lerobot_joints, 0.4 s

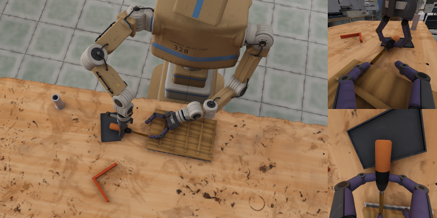R joints 110 30 -123 96 -62 4 -18, 459 -273 20, 14 -3 -99, -98 12 -14, 23, tips 0 -20 130, 0 19 130. L joints 25 -6 -37 85 -33 -30 105, 437 -154 34, 41 -84 -35, -90 -44 -1, 58, tips 0 38 146, 0 -37 147. Torso joints 390. Base. Camera 995 -35 1742, -37 -4 -93, -16 99 2
{"right_j1.pos": 110.1, "right_j2.pos": 29.5, "right_j3.pos": -123.4, "right_j4.pos": 95.6, "right_j5.pos": -62.0, "right_j6.pos": 3.9, "right_j7.pos": -18.1, "right_grip.pos": 18, "right_thumb_x.pos": 0.0, "right_thumb_y.pos": -20.3, "right_thumb_z.pos": 129.9, "right_index_x.pos": 0.0, "right_index_y.pos": 19.4, "right_index_z.pos": 129.6, "left_j1.pos": 24.5, "left_j2.pos": -6.1, "left_j3.pos": -37.0, "left_j4.pos": 84.7, "left_j5.pos": -32.8, "left_j6.pos": -29.5, "left_j7.pos": 105.0, "left_grip.pos": 46, "left_thumb_x.pos": 0.0, "left_thumb_y.pos": 37.8, "left_thumb_z.pos": 145.9, "left_index_x.pos": 0.0, "left_index_y.pos": -37.1, "left_index_z.pos": 146.6, "t1.pos": 390.0, "forward.pos": 0.0, "left.pos": 0.0, "turn_left.pos": 0.0}

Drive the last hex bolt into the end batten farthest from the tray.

{"right_j1.pos": 110.2, "right_j2.pos": 29.4, "right_j3.pos": -123.3, "right_j4.pos": 95.2, "right_j5.pos": -62.1, "right_j6.pos": 4.2, "right_j7.pos": -18.3, "right_grip.pos": 7, "right_thumb_x.pos": 0.0, "right_thumb_y.pos": -7.6, "right_thumb_z.pos": 123.0, "right_index_x.pos": 0.0, "right_index_y.pos": -1.3, "right_index_z.pos": 117.1, "left_j1.pos": 24.6, "left_j2.pos": -6.1, "left_j3.pos": -36.8, "left_j4.pos": 84.1, "left_j5.pos": -33.1, "left_j6.pos": -29.5, "left_j7.pos": 105.4, "left_grip.pos": 49, "left_thumb_x.pos": 0.0, "left_thumb_y.pos": 37.6, "left_thumb_z.pos": 145.9, "left_index_x.pos": 0.0, "left_index_y.pos": -40.0, "left_index_z.pos": 147.5, "t1.pos": 389.9, "forward.pos": 0.1, "left.pos": 0.1, "turn_left.pos": 0.0}
